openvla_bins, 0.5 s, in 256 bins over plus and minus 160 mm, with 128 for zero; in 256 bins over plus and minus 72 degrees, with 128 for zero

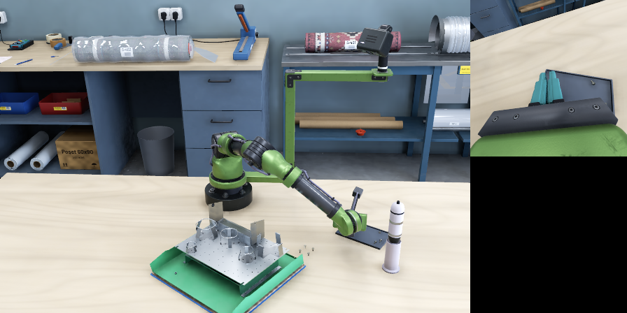R 365 197 1581, 26 7 96, 96 8 -26, 6. Camera 907, -4 -90 -42

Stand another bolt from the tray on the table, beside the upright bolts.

73 129 109 79 123 141 0
